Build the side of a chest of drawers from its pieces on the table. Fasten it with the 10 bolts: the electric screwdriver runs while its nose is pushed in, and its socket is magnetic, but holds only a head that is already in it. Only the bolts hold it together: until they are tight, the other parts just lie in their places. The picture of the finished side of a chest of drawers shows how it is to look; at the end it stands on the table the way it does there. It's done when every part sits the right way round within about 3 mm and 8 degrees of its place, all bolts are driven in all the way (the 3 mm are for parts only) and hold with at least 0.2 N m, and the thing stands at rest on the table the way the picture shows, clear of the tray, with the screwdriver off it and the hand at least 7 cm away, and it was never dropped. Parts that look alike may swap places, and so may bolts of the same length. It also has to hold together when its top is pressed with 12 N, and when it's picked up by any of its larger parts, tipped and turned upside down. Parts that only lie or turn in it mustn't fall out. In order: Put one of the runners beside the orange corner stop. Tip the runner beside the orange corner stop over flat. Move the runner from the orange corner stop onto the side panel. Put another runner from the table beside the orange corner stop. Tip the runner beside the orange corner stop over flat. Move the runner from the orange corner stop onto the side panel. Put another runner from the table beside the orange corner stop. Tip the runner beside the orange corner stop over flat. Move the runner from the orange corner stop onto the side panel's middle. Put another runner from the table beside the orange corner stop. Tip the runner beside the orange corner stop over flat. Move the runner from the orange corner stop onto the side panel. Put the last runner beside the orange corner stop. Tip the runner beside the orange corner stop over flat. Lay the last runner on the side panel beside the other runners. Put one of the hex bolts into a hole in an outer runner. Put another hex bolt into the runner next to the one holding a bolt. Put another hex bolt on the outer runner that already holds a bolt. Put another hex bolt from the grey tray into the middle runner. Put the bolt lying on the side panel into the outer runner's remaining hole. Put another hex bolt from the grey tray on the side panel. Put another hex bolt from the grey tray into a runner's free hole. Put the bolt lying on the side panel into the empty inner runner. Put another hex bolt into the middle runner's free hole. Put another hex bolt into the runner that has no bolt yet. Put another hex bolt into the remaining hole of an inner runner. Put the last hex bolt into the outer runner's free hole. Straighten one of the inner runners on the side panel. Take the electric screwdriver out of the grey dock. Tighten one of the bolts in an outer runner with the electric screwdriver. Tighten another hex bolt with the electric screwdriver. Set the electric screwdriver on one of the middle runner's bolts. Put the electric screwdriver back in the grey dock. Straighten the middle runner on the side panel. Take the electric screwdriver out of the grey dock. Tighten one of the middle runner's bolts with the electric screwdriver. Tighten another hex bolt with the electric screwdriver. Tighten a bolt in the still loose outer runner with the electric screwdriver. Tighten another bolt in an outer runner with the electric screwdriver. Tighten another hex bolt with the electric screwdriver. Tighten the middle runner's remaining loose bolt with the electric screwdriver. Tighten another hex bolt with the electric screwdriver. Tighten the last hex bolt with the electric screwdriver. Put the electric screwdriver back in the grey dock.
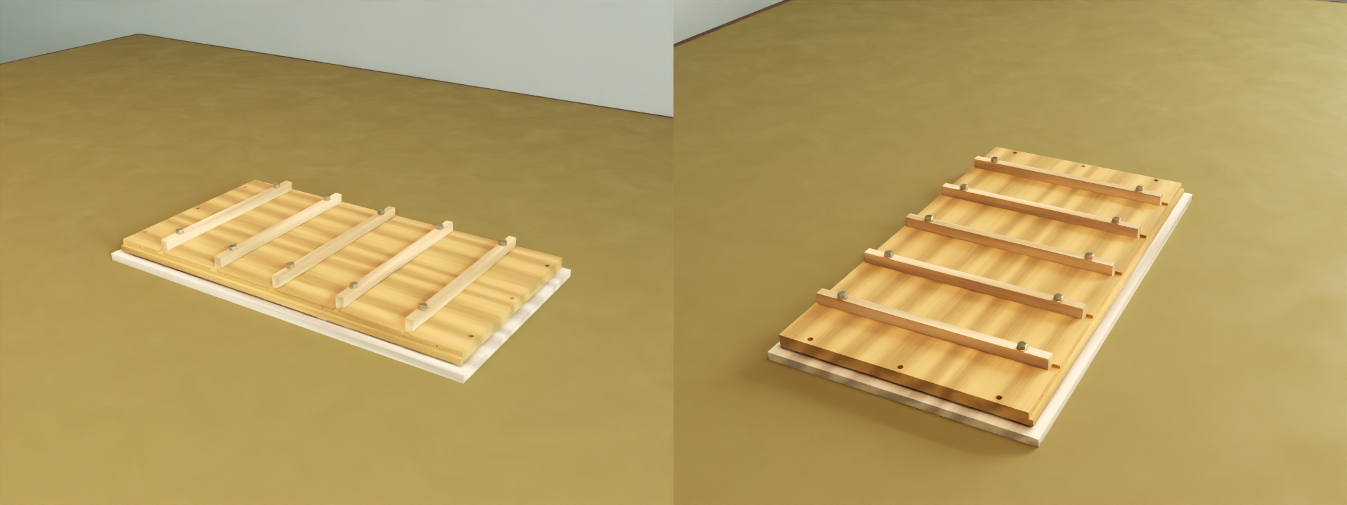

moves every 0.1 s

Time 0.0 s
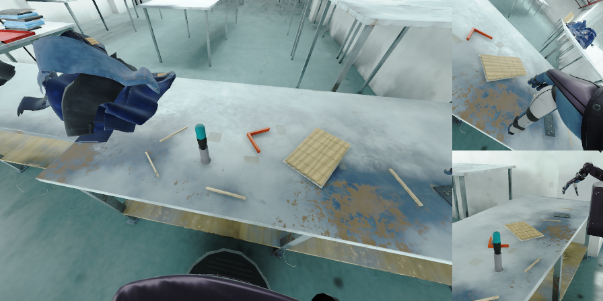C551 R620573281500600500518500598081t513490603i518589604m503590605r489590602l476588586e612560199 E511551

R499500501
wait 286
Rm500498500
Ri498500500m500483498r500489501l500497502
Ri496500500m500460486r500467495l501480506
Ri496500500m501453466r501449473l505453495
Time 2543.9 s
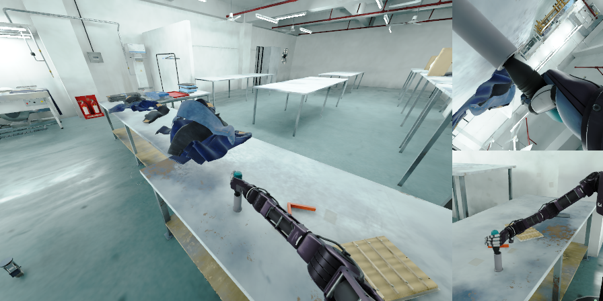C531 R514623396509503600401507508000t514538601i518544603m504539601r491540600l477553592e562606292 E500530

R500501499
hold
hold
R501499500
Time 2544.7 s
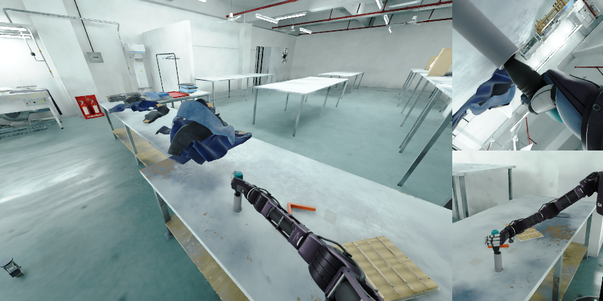C531 R515623396509503600401507509000t514538601i517544603m504539601r491540600l477553592e562606291 E500530

R498499499
R498500499
R498501499
hold
R499501498
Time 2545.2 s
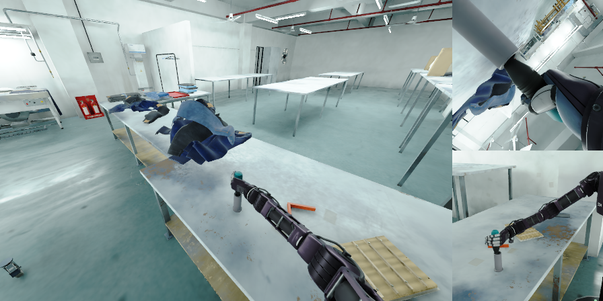C531 R515623396509503600401507508000t514538601i517544603m504539601r491540600l477553592e562606292 E500530

R499500497
R498499497
R499499498
R499498497
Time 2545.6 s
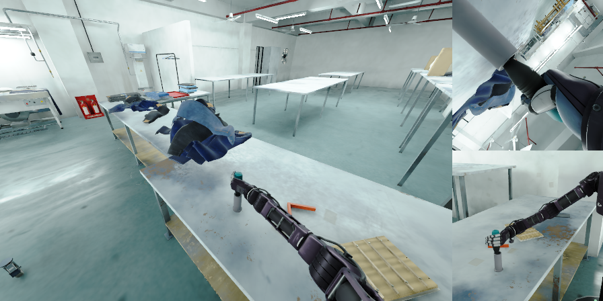C531 R515623395509503600401507508000t514538601i517544603m504539601r491540600l477553592e563607291 E500530

R498498497
Rl500499500
R498496498
R499497499
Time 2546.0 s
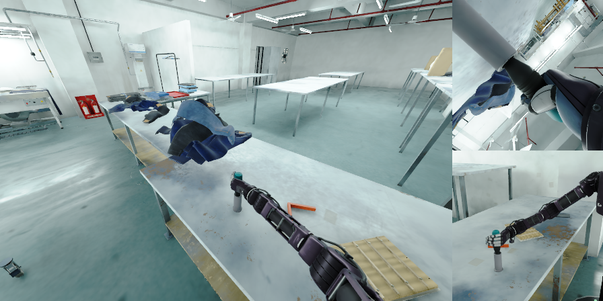C531 R514623395509502600401507508000t514538601i517544603m504539601r491540600l477553592e563607290 E500530

R499499499
R499501499l500498500
R499502499
R499502499
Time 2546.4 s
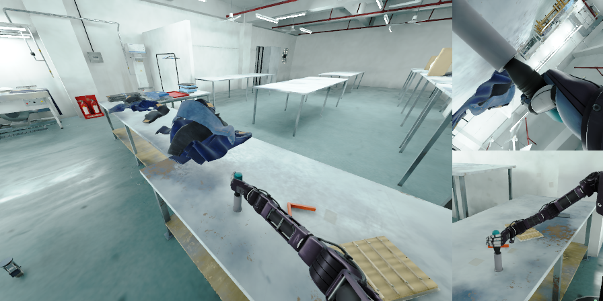C531 R514624395509502600401507508000t515538601i517544603m504539601r491540600l477552592e562607290 E500530

R499502499
R499503499502500500500
R498503499503500500500t505519491
R498502499504500501500
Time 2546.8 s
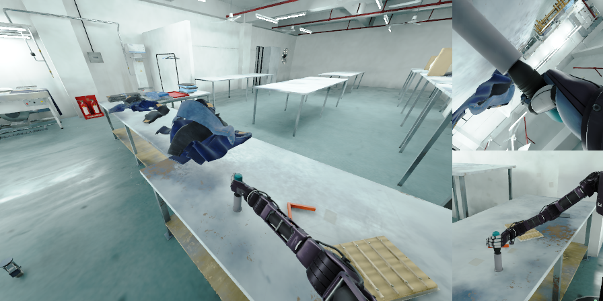C531 R514625395508500600401507508000t514538601i517544603m504539601r491540600l477552592e561609290 E500530

R498502499503500501500
R499503500502500500500t505520490
R499502500500499499500
R499502500499499499500
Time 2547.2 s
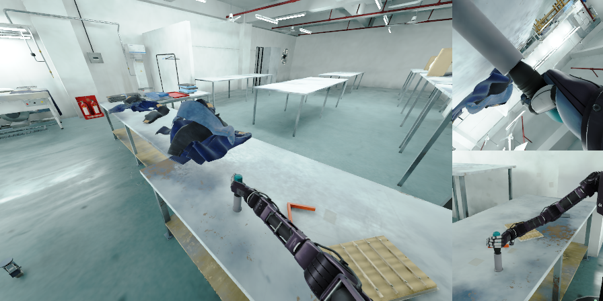C531 R514625395507498600400507507000t514538601i517543603m504539601r491540600l477552592e560610290 E500530

R499501500498499499500l500498499
R500501500497499499500
R500501500497500500500l500499500
hold
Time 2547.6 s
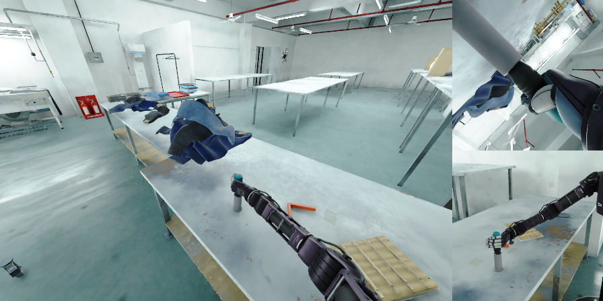C531 R515626395506502600400508506000t514538601i517543603m504539601r491540600l477551591e562608291 E500530

R499500499499501501500
R499501499500502501500
hold
R498501499501501501500
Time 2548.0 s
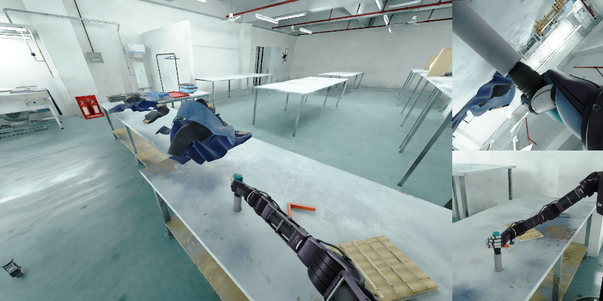C531 R515626395508503600401506508000t514538601i517543603m504539601r491540600l477552592e562608290 E500530

R499499500499500500500
hold
hold
hold
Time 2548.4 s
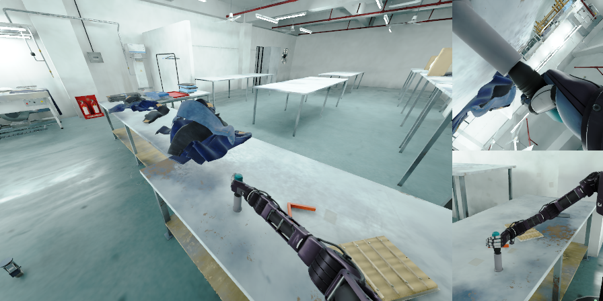C531 R515626395508504600401506508000t514538601i517543603m504539601r491540600l477552592e562608290 E500530

hold
Rl501498500
hold
R498500498
hold
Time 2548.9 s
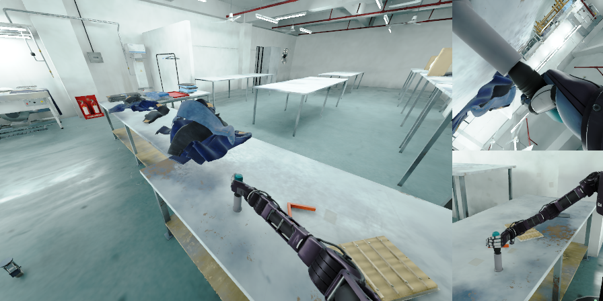C531 R515626395508504600401506508000t514538601i517543603m504539601r491540600l477551592e562608290 E500530

hold
hold
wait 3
R499500499501500500500t503511495i499488494l500499500
Rt500501500i500499500l500499500
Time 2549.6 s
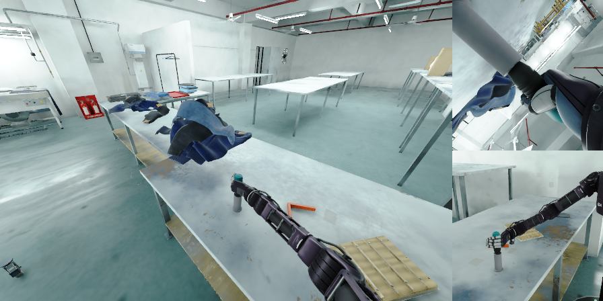C531 R515626395508503600400507507000t514537601i518544603m504539601r491540600l477552592e562608291 E500530

Rt500498500i500502500m500502500r500502500l500502500
Rt500497500i500504500m500505500r500504500l501503500
Rt499490501i500509500m500509501r500515501l499508500
R499500499t499473502i500523501m500525504r500524502l500519499
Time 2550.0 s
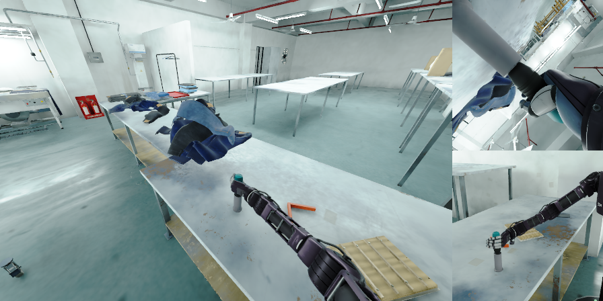C531 R515626395508503600401507508007t514529602i518552604m504546601r490550601l477558592e562608290 E500530

Rt499458501i500536501m500536505r500530503l500527496
Rt500465501i500531501m500532504r499535501l500524494
Rt500480499i500517499m500524500r499522500l500514495
Ri500507499m500514499r499514498
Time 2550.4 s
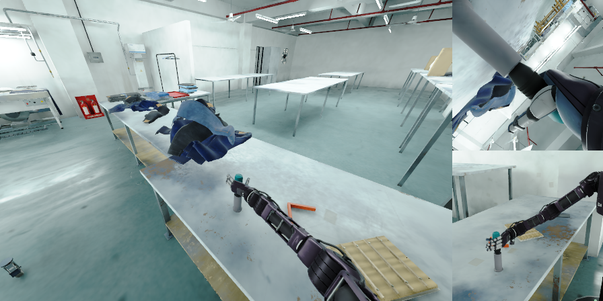C531 R515626395508503600401506508081t513490604i518587605m504585606r490586603l476585587e562608290 E500530

hold
Rl500501500
hold
Rl500501499
hold
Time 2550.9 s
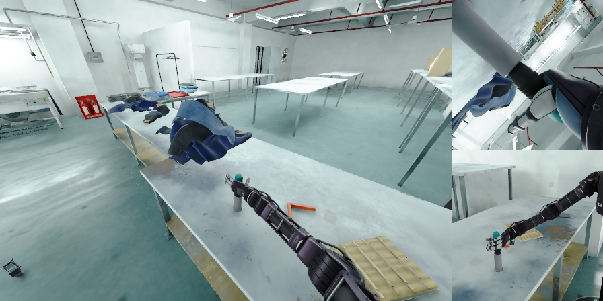C531 R515626395508503600401506508081t513490603i518589604m504590605r489590602l476587586e562608290 E500530

hold
R499499497l500499501
R499499493
R499499488l500500501
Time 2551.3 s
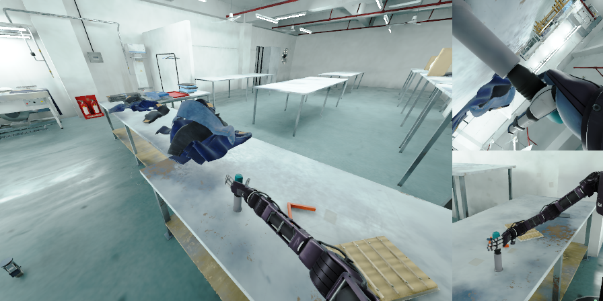C531 R515626393508503600401507508081t513490603i518589604m504590605r489590602l476587586e563609289 E500530

R499500483l500501499
R498499479
R497497475
R497496471
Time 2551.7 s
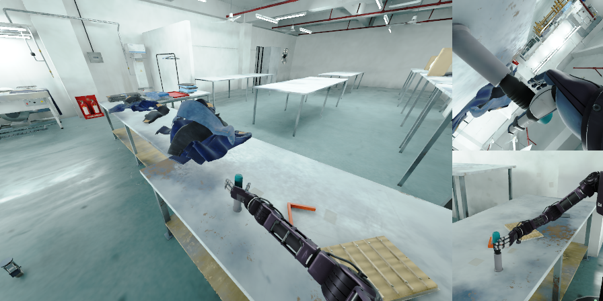C531 R514626384508503600401507508081t513490603i518589604m504590605r489590602l477585587e568613284 E500530

R497495467
R497493465
R496490466
R496489468
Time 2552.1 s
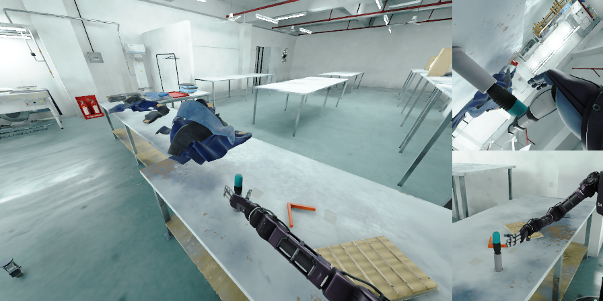C531 R513622370508503600401507508081t513490603i518589604m504590605r489590602l477585587e575617275 E500530

R496491473
R497493480
R498496490
hold
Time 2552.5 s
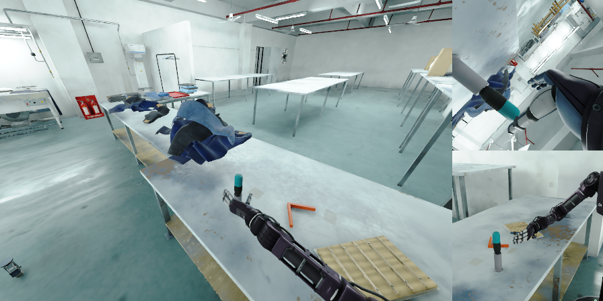C531 R512620363508503600401507508081t513490603i518589604m504590605r489590602l477585587e578618270 E500530

hold
R499500500
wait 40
E495501
E476506
E446513
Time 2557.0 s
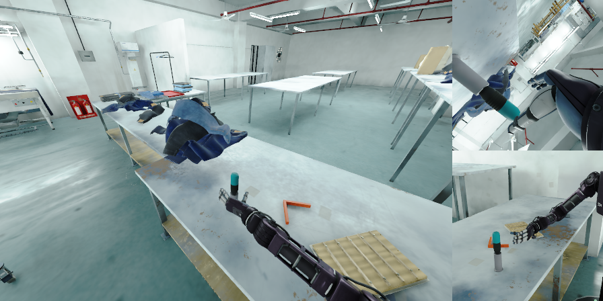C531 R505620364502503600400506502081t513490603i518589604m504590605r489590602l477585587e576618274 E497531

E412522
E384529
E367533
E363533
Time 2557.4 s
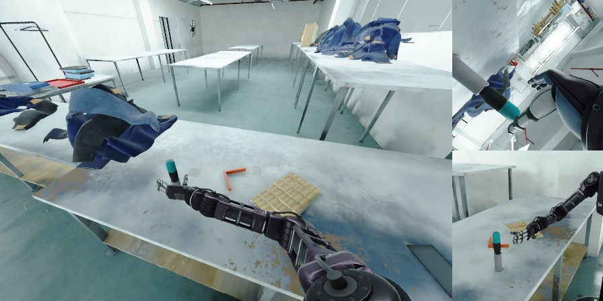C539 R439617350454503589411506454081t513490603i518589604m504590605r489590602l477585587e544615305 E468538

E373531
E395526
E428518
hold
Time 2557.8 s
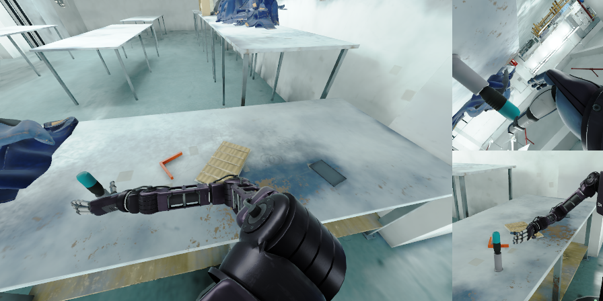C545 R393615313421503561439506421081t513490603i518589604m504590605r489590602l477585587e507613317 E443544

hold
hold
hold
hold
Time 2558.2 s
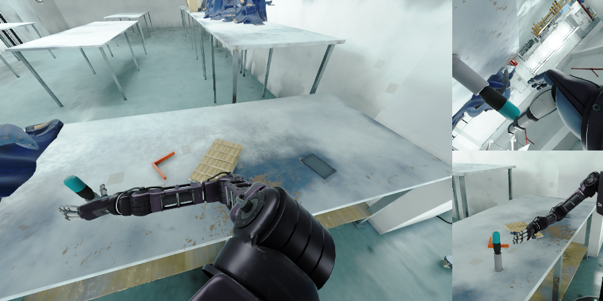C545 R391615310419503559442506419081t513490603i518589604m504590605r489590602l477585587e504612317 E441544

hold
hold
hold
hold
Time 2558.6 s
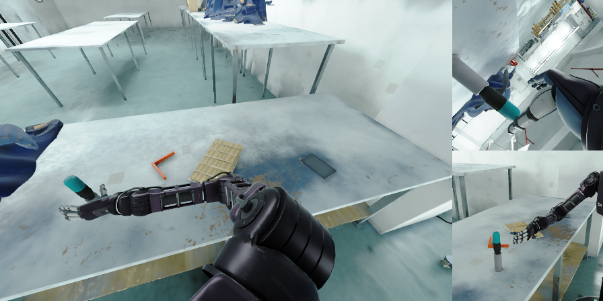C545 R391615309419503559442506419081t513490603i518589604m504590605r489590602l477585587e504612317 E441544

hold
hold
hold
hold
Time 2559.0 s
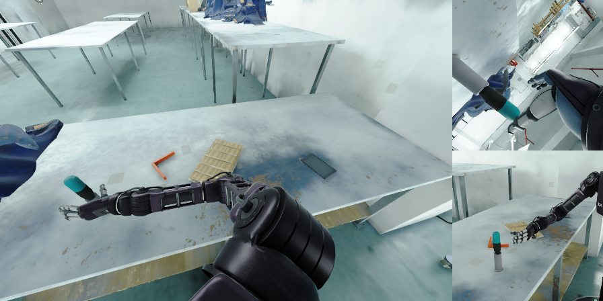C545 R391615309419503559442506419081t513490603i518589604m504590605r489590602l477585587e504612317 E441544

done
